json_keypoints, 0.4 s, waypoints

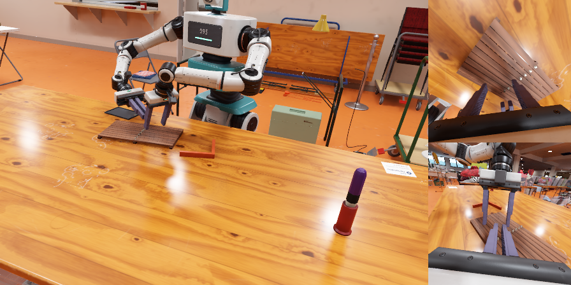R 477 -22 70, 17 94 -30, 98 -19 -4, 11. L 476 42 49, -6 -37 -93, 99 -17 0, 71. Base. Camera 1262 975 570, -71 -55 -44, -64 77 7
{"right": {"points": [456.7, -134.8, 107.0, 461.4, -19.4, 71.1, 491.7, -25.2, 69.8]}, "left": {"points": [483.3, 85.8, 160.5, 520.6, 34.0, 49.2, 431.2, 49.5, 49.1]}, "base": [0.0, 0.0, 0.000]}

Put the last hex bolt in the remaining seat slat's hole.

{"right": {"points": [451.5, -142.3, 132.2, 454.1, -30.8, 84.7, 485.1, -41.8, 73.2]}, "left": {"points": [482.7, 85.8, 160.6, 519.9, 34.0, 49.3, 430.4, 49.5, 49.2]}}
